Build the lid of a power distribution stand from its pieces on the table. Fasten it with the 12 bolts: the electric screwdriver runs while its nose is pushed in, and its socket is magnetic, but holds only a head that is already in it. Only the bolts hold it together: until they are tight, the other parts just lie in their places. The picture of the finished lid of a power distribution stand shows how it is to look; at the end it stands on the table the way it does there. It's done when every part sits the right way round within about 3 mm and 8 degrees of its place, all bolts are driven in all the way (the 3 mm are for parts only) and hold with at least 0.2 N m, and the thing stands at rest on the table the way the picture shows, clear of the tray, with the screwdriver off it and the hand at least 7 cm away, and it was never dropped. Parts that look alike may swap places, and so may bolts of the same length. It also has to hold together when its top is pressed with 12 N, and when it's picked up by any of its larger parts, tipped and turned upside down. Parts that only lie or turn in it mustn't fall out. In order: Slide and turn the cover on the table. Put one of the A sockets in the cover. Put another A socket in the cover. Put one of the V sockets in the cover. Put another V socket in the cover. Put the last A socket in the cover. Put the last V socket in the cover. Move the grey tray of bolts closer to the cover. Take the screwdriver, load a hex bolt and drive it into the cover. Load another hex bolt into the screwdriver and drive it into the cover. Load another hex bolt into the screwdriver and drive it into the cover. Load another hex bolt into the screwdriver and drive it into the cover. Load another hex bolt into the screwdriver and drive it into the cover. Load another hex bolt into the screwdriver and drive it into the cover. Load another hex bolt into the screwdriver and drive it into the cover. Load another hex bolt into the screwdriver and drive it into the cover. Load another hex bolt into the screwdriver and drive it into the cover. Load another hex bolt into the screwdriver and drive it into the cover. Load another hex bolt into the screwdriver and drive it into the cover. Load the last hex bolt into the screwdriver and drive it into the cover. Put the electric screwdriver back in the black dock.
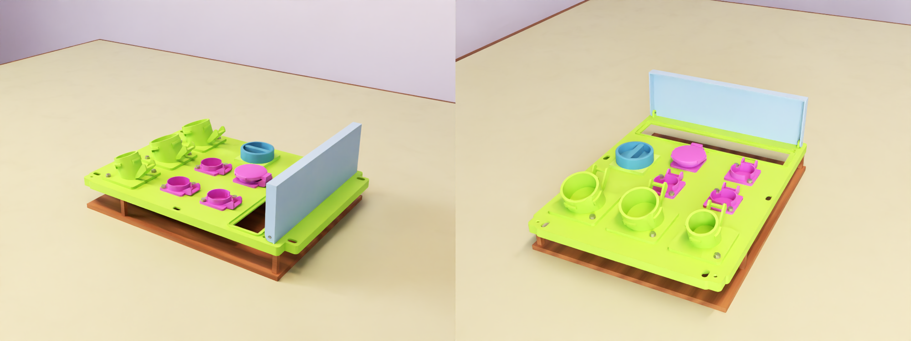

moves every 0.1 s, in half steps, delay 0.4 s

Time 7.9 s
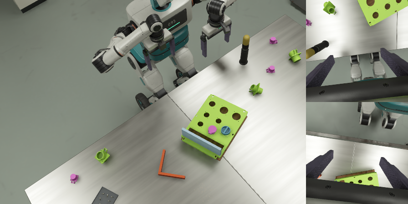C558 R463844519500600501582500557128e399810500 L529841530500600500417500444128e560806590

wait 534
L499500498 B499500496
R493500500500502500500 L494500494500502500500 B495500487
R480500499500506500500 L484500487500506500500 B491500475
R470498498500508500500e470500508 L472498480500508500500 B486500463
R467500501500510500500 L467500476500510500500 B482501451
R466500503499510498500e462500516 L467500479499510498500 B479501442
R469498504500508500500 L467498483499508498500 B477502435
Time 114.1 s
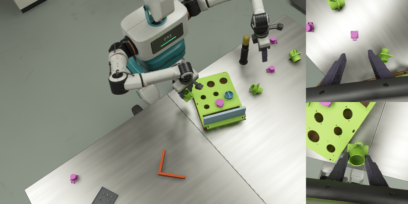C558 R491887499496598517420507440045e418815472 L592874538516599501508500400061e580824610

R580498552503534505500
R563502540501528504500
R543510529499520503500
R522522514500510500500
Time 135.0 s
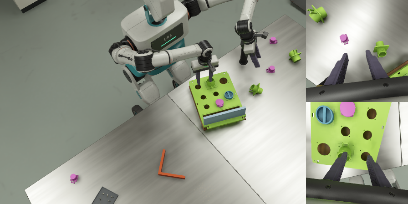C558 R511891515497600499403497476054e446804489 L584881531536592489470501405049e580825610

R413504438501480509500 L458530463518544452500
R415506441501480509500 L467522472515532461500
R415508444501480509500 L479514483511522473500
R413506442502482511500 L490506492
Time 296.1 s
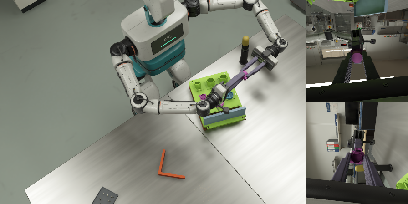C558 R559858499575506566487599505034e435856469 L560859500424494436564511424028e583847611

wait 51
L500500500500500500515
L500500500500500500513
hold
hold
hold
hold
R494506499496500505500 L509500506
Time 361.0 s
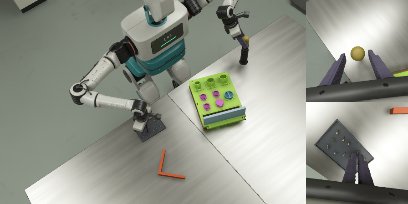C558 R433910456496600502464501407007e365838478 L571871560542590503507500400062e573811626

R501506502 L516540502
L511532502
L507516500
L503504501
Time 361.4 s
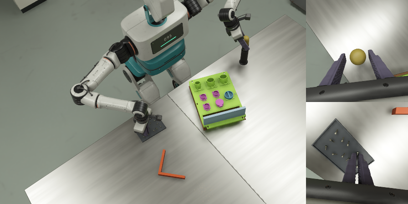C558 R433912456495600503465501406007e365838477 L573875560542590504507500400062e575815627

hold
L500500500500500500462
hold
hold
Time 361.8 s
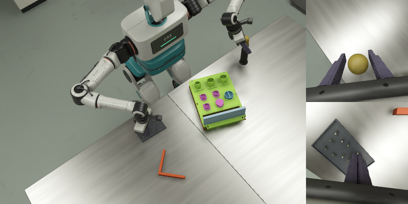C558 R433913456495600502466501406002e365839477 L577883561542590503507500400062e576818627

hold
hold
hold
hold
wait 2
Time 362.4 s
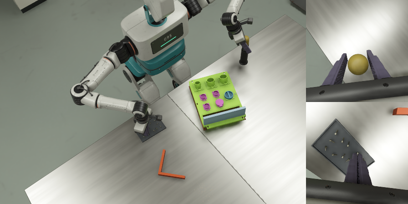C558 R433913456495600502466501406002e365839477 L577884561542590503507500400054e576818628

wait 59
L500498500
R504488502502498499500 L500482500
R511470505502494496500 L499460498
R533460517509482489500 L499430498
R560464532519468478500 L497412499e483468507
R583472541524456467500e519494489 L496408498
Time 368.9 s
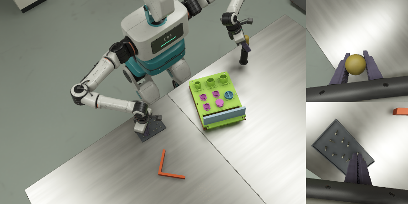C558 R433913456495600502466501406002e365839477 L577883561542590503507500400035e576818628

R596476546524450460500 L496410498
R602476548522448454500 L493422493500502500500
R604476548519450449500 L488438486497502502500
R604476548514452445500 L471462467495502503500
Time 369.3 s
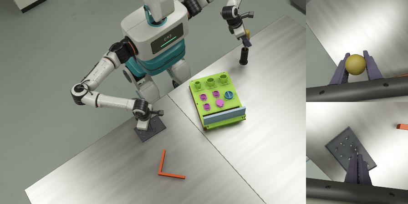C558 R441906460503599510480510403002e367837476 L577870561542591503507500400035e574814628

R604476548513454443500e529516486 L450486447493504507500e484466462
R597476544508458444500 L433502432491504511500
R587476540506464448500 L423508429490506514500
R563474530503476462500 L421510425488506515500e486476447
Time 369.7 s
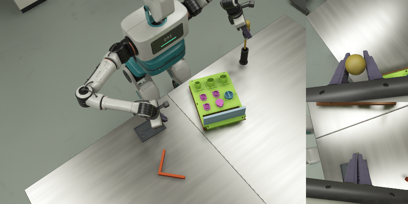C558 R463900470527591532524525406002e373838473 L575853559541591502506499400035e571808627

R538474518501490480500 L422510422488506515500
R517482511502498492500 L421508421488506515500
L422510420487506513500e481486443
R500500500500500500500 L425508420486506514500
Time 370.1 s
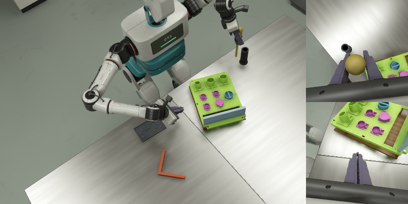C558 R484895480548573549561513422002e380843469 L561852546535594496503494400035e568801616

L426506422486508514500
L426506422487508513500e479492444
L424508423487506513500
L422508422487506513500
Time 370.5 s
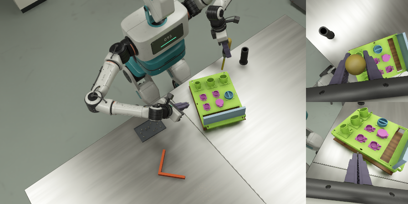C558 R489891483552567553565508425002e382844469 L544855528524596487500486401035e564796603

L422506420486506514500e474502443
L426506425487506513500
L433508432489506512500
L449514450491504508500
